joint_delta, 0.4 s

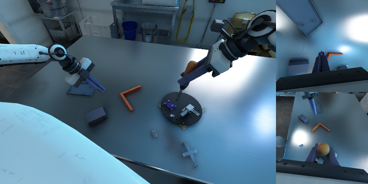R joints 96 6 -98 56 -55 65 128, 558 100 979, -5 55 -84, 100 9 0, 34. L joints 38 93 -61 100 -68 46 80, 422 450 835, 34 -33 -88, 93 -2 36, 3. Torso joints 350. Base. Head 33 47. Camera 137 43 1318, 57 37 -74, 54 -84 0

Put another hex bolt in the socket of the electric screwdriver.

R444635537661525412480466 L499477504527528504223503 B500500500 E499500
